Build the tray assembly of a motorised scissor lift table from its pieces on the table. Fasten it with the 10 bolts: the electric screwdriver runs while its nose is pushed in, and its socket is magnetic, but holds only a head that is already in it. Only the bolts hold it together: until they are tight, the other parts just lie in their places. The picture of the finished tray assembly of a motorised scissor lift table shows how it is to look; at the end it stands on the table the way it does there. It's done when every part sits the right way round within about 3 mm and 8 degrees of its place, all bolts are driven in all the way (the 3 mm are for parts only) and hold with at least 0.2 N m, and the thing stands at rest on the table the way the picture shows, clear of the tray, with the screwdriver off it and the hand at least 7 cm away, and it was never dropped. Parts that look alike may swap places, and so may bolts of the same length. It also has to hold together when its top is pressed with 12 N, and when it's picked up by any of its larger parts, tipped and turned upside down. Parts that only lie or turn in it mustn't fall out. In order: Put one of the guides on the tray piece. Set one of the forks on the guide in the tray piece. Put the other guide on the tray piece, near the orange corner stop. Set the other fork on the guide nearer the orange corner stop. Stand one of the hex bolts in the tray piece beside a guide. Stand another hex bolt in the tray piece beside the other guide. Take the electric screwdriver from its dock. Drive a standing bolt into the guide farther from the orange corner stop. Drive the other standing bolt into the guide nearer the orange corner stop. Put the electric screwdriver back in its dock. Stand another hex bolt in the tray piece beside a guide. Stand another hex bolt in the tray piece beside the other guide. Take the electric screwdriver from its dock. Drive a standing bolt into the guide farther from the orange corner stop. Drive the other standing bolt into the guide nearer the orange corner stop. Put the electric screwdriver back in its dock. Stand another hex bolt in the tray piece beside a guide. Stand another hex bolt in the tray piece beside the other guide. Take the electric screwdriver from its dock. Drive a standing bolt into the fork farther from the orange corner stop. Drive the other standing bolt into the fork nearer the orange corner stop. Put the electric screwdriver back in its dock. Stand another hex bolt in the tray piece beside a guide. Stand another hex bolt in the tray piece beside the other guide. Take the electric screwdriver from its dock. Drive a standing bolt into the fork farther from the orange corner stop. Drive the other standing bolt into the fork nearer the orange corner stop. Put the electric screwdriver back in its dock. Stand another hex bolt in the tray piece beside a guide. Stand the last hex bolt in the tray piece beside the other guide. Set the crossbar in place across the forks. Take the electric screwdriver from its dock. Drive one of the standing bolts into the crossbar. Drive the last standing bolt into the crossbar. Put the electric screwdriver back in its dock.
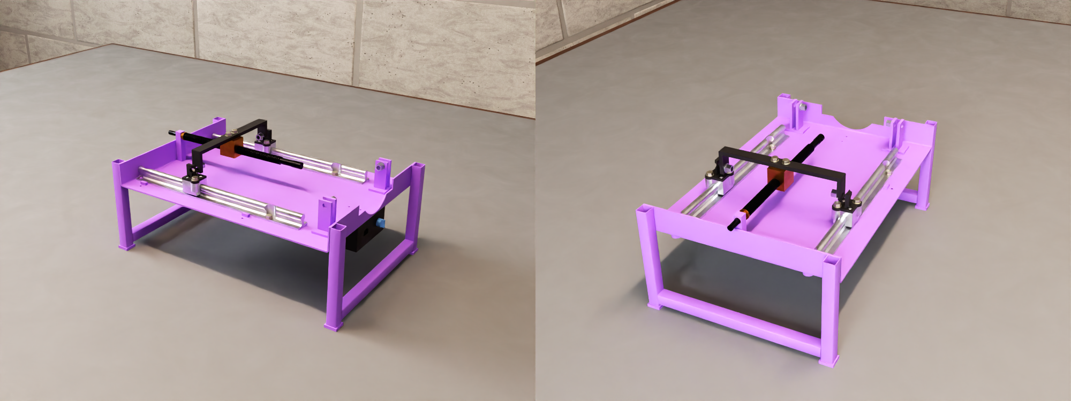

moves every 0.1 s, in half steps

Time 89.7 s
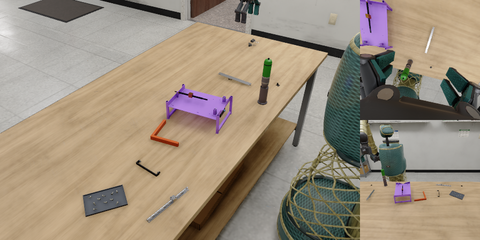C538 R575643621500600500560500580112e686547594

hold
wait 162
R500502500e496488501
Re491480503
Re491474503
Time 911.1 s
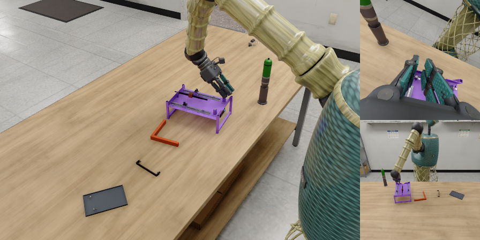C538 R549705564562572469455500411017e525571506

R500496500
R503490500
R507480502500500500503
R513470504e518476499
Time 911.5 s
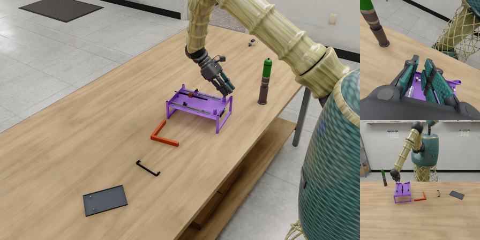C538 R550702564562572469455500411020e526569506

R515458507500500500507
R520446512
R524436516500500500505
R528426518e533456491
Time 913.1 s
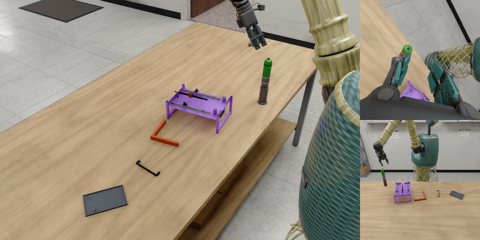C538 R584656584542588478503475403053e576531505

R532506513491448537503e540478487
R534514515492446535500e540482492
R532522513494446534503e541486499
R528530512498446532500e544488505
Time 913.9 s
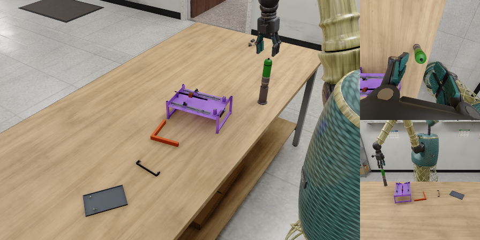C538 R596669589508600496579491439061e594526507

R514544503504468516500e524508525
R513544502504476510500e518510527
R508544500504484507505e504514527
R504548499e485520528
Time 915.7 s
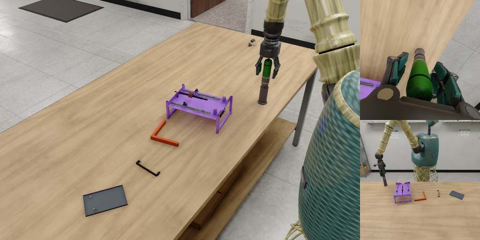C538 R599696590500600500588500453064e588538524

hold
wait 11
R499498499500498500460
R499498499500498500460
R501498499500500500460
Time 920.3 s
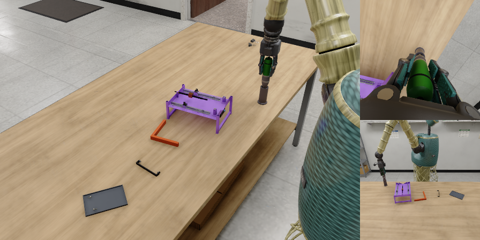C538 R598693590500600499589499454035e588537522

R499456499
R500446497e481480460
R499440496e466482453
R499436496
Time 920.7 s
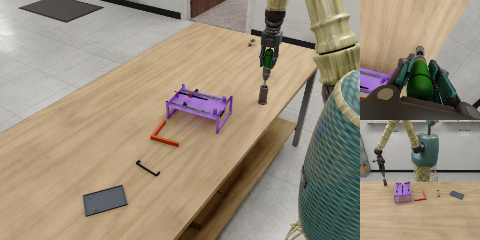C538 R598681590500600500589500454035e584533514

R501434499e477482453
R503434500e461488451
R497436497
R487438496
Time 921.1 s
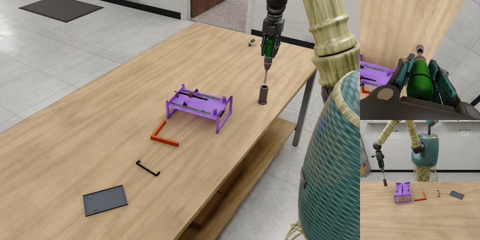C538 R598669589500600500589500454035e579529504

R482438495
R469442491e473490454
R454448484
R438456476
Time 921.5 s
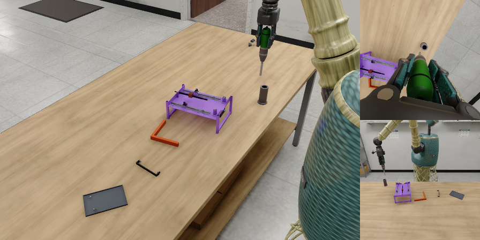C538 R589656587501600500589499454035e573527493

R430460470
R421468465
R415478460
R415492457
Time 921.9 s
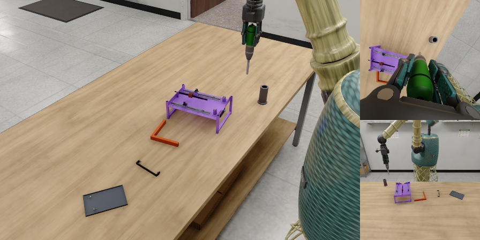C538 R571651579501600500589499454035e564526481

R419506456
R427518456
R433528459
R446536464500500503500e471514484
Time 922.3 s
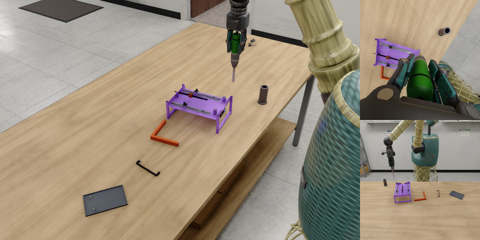C538 R555656570500600500589500454035e556529473

R455542468
R465540475
R476534481
R486526488499500501500
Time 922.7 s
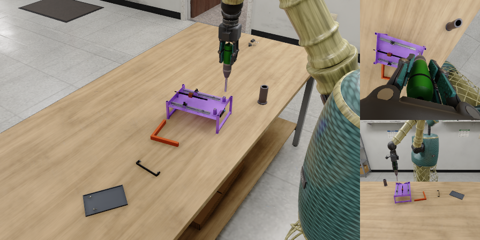C538 R548665566500600500589500454035e551532472

R494520494
R499512499
R500508497
hold
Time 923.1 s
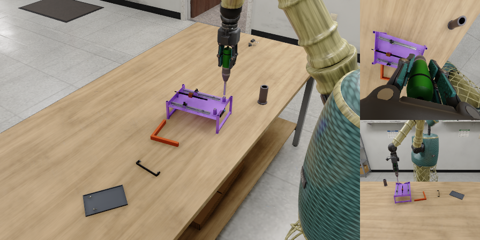C538 R547669565499600499589500454035e550533474

R501498499
hold
hold
hold
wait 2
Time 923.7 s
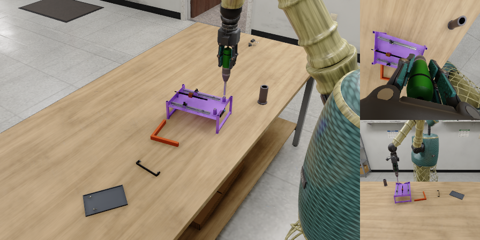C538 R548669566499600499589500454035e550533475

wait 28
R500500497
R500502494
R501504496
R500506497
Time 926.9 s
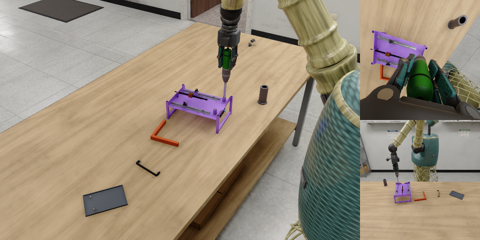C538 R548670565499600499589500454035e550533475

R500506497
R500504497
R500508497
R501510499
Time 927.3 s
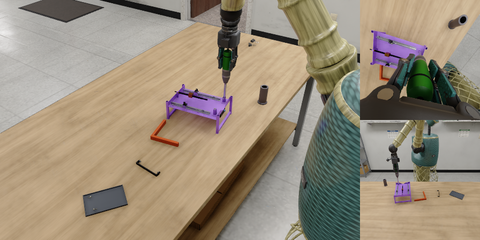C538 R547671565499600500589501454035e550533475

R501510499
hold
hold
hold
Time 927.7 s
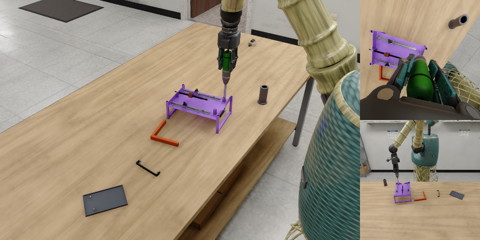C538 R548672565499600500589500454035e550533476

hold
R500504500
hold
hold
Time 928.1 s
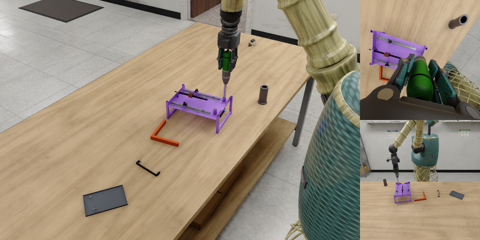C538 R548672565499600500589500454035e550534476

hold
hold
hold
hold
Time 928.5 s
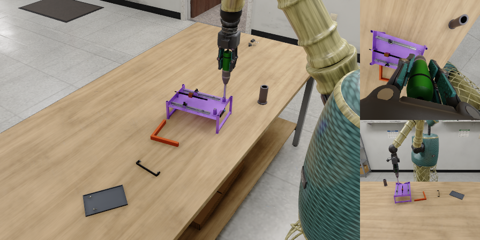C538 R548672565499600500589500454035e550534476

R501502499
R501498499
R500492500
R499486501
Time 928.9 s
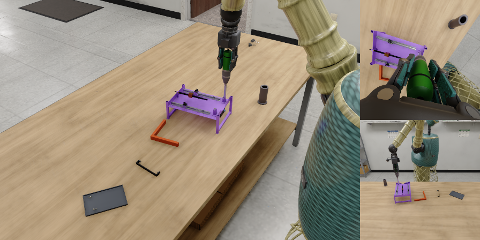C538 R548671565499600499589500454035e550533475

R497476503
R491462505
R481452510
R470446518
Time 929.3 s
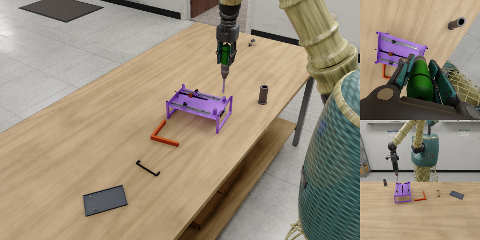C538 R545664566499600499589500454035e550532472

R460448525
R450454532e477514494
R443468536
R434486538
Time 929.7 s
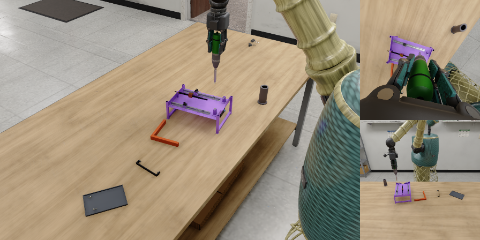C538 R535654573500600499589500454035e546535472

R433504540500500500500
R434516538
R441526531
R456534523
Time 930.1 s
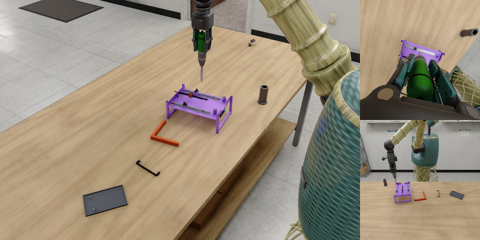C538 R520658582500600498589499454035e539542479

R470536515
R480536511500500500500
R486530508
R494524503
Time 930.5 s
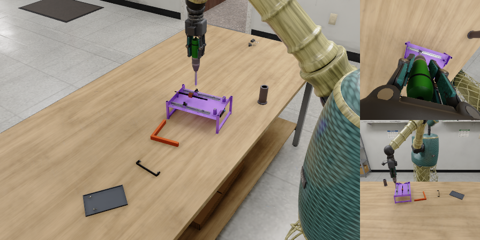C538 R515667585500600498589499454035e535548485

R501518499e490512504
R503510497
R501502499
R501498499
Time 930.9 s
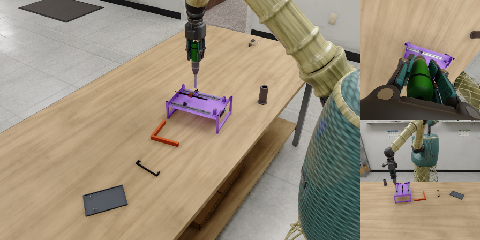C538 R515670585500600498589499454035e533550485

hold
hold
hold
hold
hold
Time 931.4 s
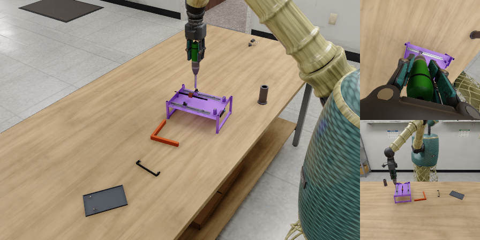C538 R515670585500600498589499454035e533550485

hold
hold
hold
hold
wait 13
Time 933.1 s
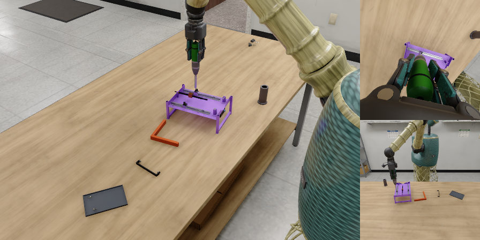C538 R515670585500600498589499454035e533550486

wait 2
R501498499
R503500500
R503502500
R501504499
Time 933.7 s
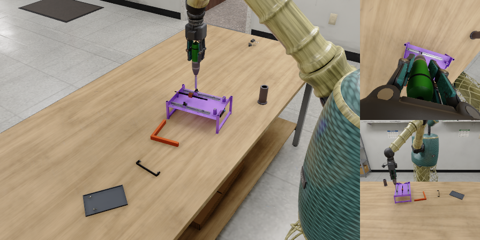C538 R515671586500600498589499454035e533550486

R500506497
R500496497
hold
hold
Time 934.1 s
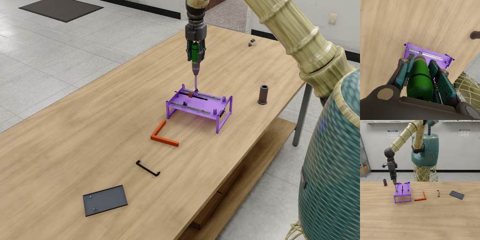C538 R515671586500600499589499454035e533550486

hold
hold
hold
hold
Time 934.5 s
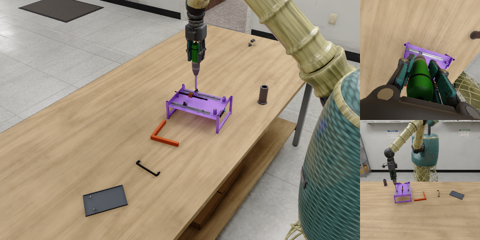C538 R515671586500600499589499454035e533550486

hold
hold
hold
hold
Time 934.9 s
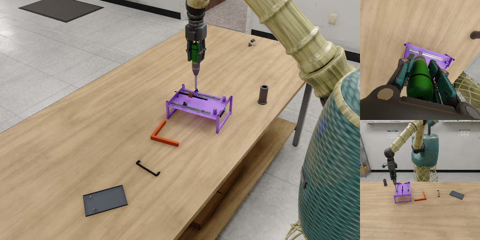C538 R515671586500600499589499454035e533550486

hold
hold
hold
hold
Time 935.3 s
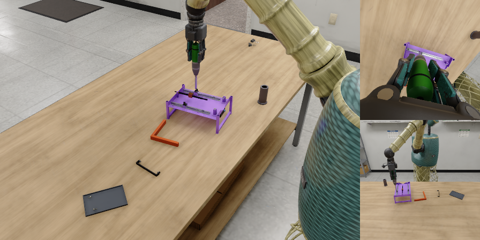C538 R515671586500600499589499454035e533550486

hold
hold
hold
hold
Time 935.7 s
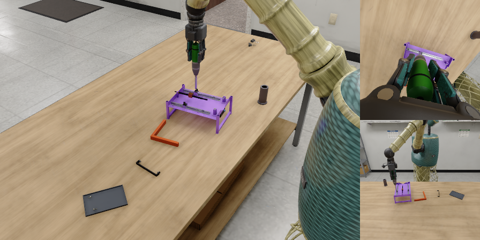C538 R515671586500600498589499454035e533550486

hold
hold
hold
hold
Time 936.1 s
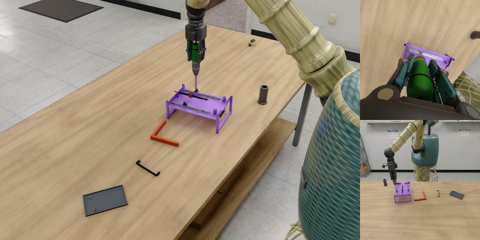C538 R515671586500600499589499454035e533550486

hold
hold
hold
hold
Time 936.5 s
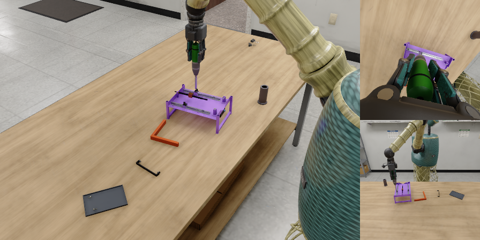C538 R515671586500600499589499454035e533550486

hold
hold
hold
R500494500
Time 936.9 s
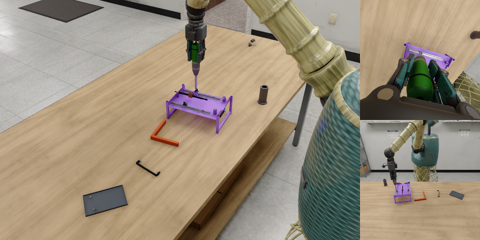C538 R515671586500600499589499454035e533550486

R499494501
R499496501
R500502500
R501506499
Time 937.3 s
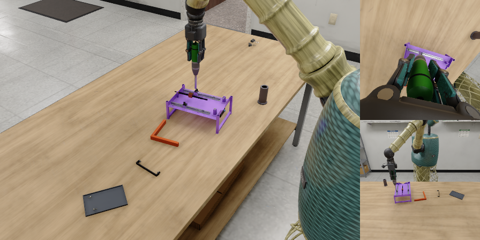C538 R515672586500600498589499454035e533550487

R501506499
R503504497
R501496499
hold
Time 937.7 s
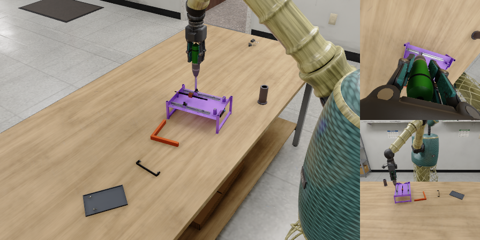C538 R515673586500600498589499454035e533550487

hold
hold
hold
hold
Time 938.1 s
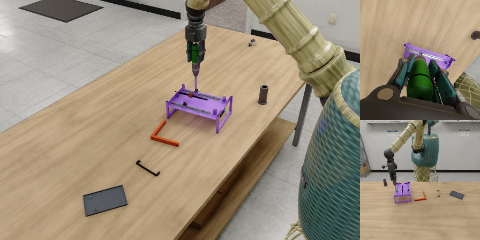C538 R515673586500600498589499454035e533551487

hold
hold
hold
R500498497503500500500
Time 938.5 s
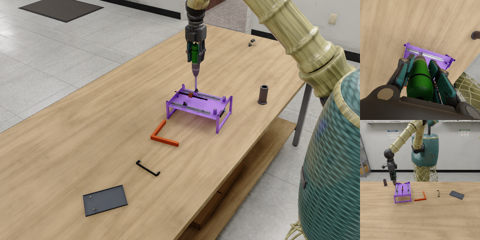C538 R515673586500600498589499454035e533551487

R500504497
R500508497
hold
hold
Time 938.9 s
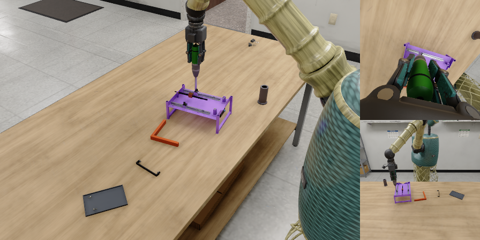C538 R515673586500600499589499454035e533551487

R500504500
R500506500
hold
hold
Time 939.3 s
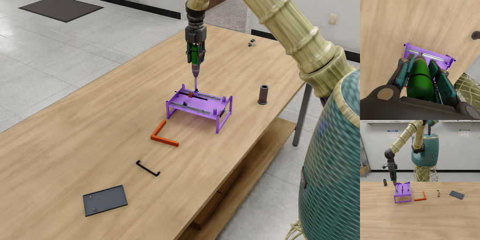C538 R515674586500600499589499454035e533551487

R500506500
hold
hold
hold
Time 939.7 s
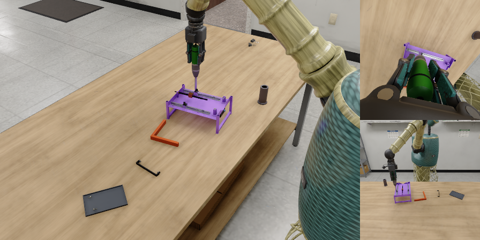C538 R515674586500600499589499454035e533551487

R500506500
hold
hold
R500506500
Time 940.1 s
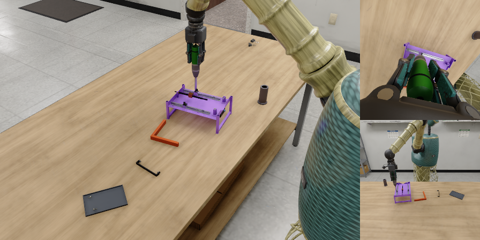C538 R515674586500600499589499454035e533551487

hold
hold
R500506500
hold
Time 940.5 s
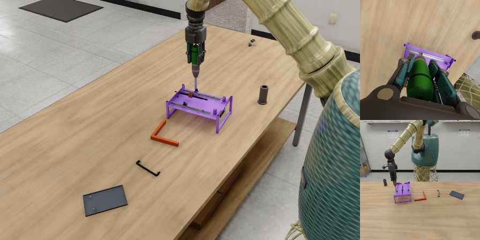C538 R515674586500600499589499454035e533551487

hold
R500506500
hold
hold
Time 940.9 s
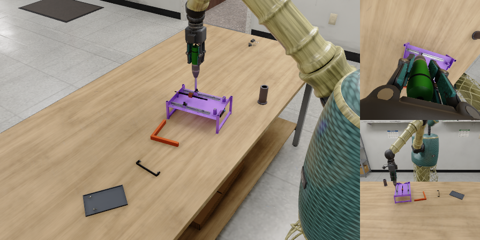C538 R515674586500600499589499454035e533551487

R500506500
hold
hold
R500506500
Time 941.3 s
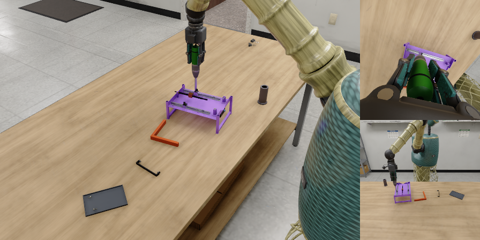C538 R515674586500600499589499454035e533551487

hold
hold
R500506500
hold
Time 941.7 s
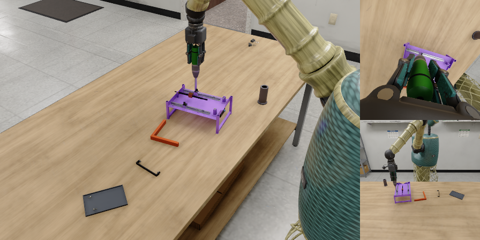C538 R515675586500600499589499454035e533551487

hold
R500506500
hold
hold
